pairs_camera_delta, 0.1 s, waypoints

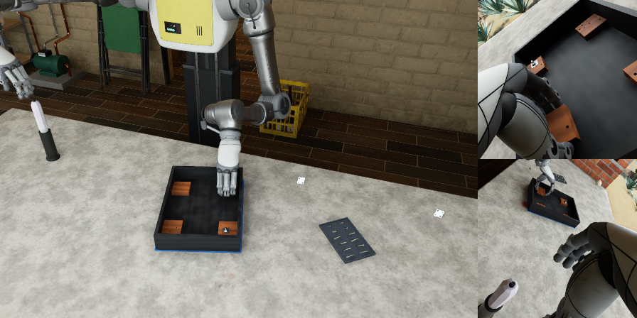R -688 -218 1258, 0 81 59, 88 28 -38, 79, tips 11 4 134, 25 98 136, 6 99 136, -11 99 131. L -45 83 1287, 0 81 59, 3 -59 81, 46, tips 14 -22 134, 25 -83 135, 7 -85 135, -10 -86 131. Base. Camera 863, 0 -81 -59

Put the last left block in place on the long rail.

R: position x=+0 y=+0 z=+0 rotation rx=+0.0 ry=+0.8 rz=+0.4 grip=+1 thumb thumb_x=-1 thumb_y=+0 thumb_z=+0 index index_x=+0 index_y=+0 index_z=+0 middle middle_x=+0 middle_y=+0 middle_z=+0 ring ring_x=+0 ring_y=+0 ring_z=+0 | L: position x=+5 y=+1 z=+2 rotation rx=-0.2 ry=-0.5 rz=-0.4 grip=-14 thumb thumb_x=-1 thumb_y=-26 thumb_z=-7 index index_x=-2 index_y=+15 index_z=-2 middle middle_x=+0 middle_y=+7 middle_z=-1 ring ring_x=+0 ring_y=+3 ring_z=+0 | base forward=+0 left=+1 turn_left=+0.0
